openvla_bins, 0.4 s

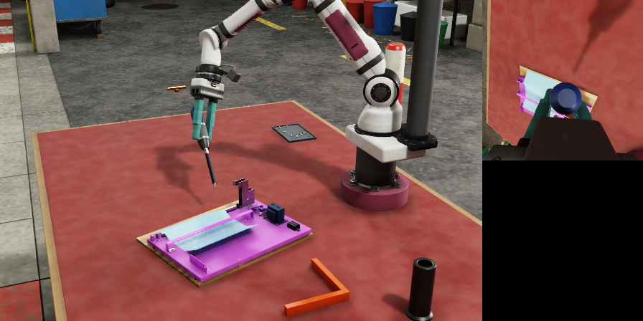R -98 -62 1522, -11 99 -4, 67 10 74, 30. Camera 1456, -2 -92 -38

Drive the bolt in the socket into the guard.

97 144 68 164 40 129 0
